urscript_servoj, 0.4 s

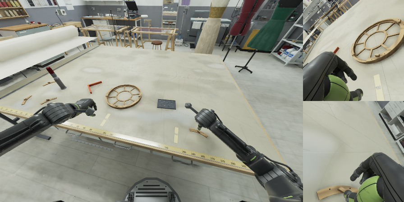R joints 23 42 -35 121 11 -113 90, 422 -303 822, 1 0 -100, 56 -83 1, 11, tips 15 28 124, 15 65 125, 7 44 74, -10 40 66, -22 39 60. L joints 25 74 -34 123 36 -57 54, 474 335 902, 21 1 -98, -98 -4 -21, 10, tips 15 -29 124, 15 -65 125, 7 -44 74, -10 -40 66, -22 -39 59. Torso joints 394. Base. Head 0 45. Camera 102 1 1366, 71 0 -71, 0 -100 0
servoj([0.4015, 0.7371, -0.6105, 2.1033, 0.1843, -1.9734, 1.5683]) # right
rq_move(225) # right
set_thumb([0.015, 0.028, 0.124]) # right
set_index([0.015, 0.065, 0.125]) # right
set_middle([0.007, 0.044, 0.074]) # right
set_ring([-0.010, 0.040, 0.066]) # right
set_little([-0.022, 0.039, 0.060]) # right
servoj([0.4378, 1.2958, -0.5970, 2.1518, 0.6214, -0.9976, 0.9505]) # left
rq_move(228) # left
set_thumb([0.015, -0.029, 0.124]) # left
set_index([0.015, -0.065, 0.125]) # left
set_middle([0.007, -0.044, 0.074]) # left
set_ring([-0.010, -0.040, 0.066]) # left
set_little([-0.022, -0.039, 0.059]) # left
set_torso([0.394])
set_base([0.000, 0.000, 0.0000])
set_head([0.0007, 0.7868])

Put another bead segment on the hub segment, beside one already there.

servoj([0.4010, 0.7310, -0.6120, 2.0962, 0.1799, -1.9789, 1.5754]) # right
rq_move(226) # right
set_little([-0.021, 0.039, 0.060]) # right
servoj([0.4332, 1.3009, -0.5954, 2.1620, 0.6139, -1.0128, 0.9693]) # left
rq_move(227) # left
set_ring([-0.010, -0.040, 0.065]) # left
set_base([0.000, 0.000, 0.0001])
